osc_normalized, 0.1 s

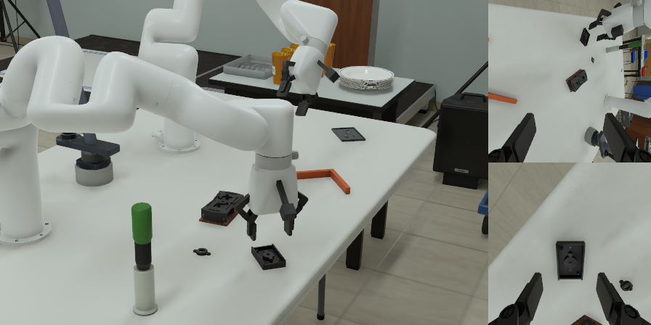R 605 -157 77, -1 0 -100, -69 -72 0, 74. L 465 247 230, 0 -71 -71, -26 -68 68, 89. Camera 1199 -1410 786, -43 82 -37, 88 47 2

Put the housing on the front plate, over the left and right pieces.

[0.000, 0.000, -0.019, 0.000, 0.000, 0.000, -0.48, 0.000, 0.000, 0.000, 0.000, 0.000, 0.000, -1.00]
